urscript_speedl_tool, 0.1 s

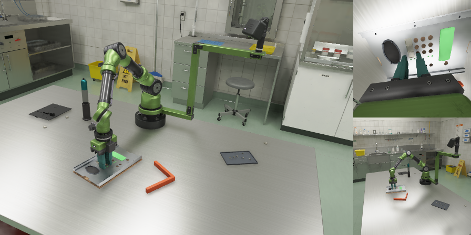R -244 674 898, 0 100 1, 56 -1 83, 24. Camera 703, 3 44 90, 100 -7 0

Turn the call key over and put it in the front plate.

speedl(in_tool([0.001, 0.002, -0.041, 0.00, 0.02, 0.00]), a=5)
rq_move(172)
